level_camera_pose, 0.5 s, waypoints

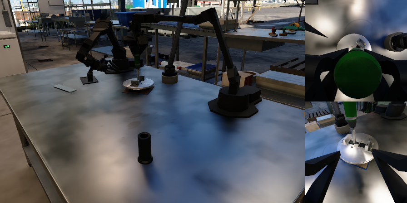R -199 319 1164, 87 46 16, 17 2 -99, 64. L -92 239 1193, -10 94 33, 94 -2 34, 30. Camera 438, -1 40 92, 100 3 0
R450580541587546516517502401064 L477560548490594533594498534030

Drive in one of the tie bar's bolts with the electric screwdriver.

R450580541587547515517501401064 L477560548489594533594499534020
